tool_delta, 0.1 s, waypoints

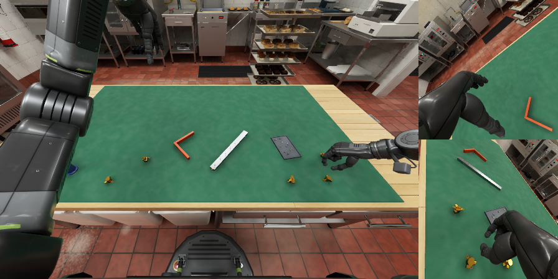R 494 505 295, -5 100 -6, -75 0 66, 6, tips 16 31 122, 17 60 122, 6 44 72, -10 41 64, -21 39 58. L -164 147 480, 0 100 0, 0 0 -100, 96, tips 15 12 123, 21 -106 124, 4 -106 125, -13 -107 122, -28 -104 102. Base. Head 0 46. Camera 595, 0 76 65, 100 0 0

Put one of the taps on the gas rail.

R493469521501501494494t499492502i498510503m500499500r500500499l501500500 L499500500499500500500 E502503
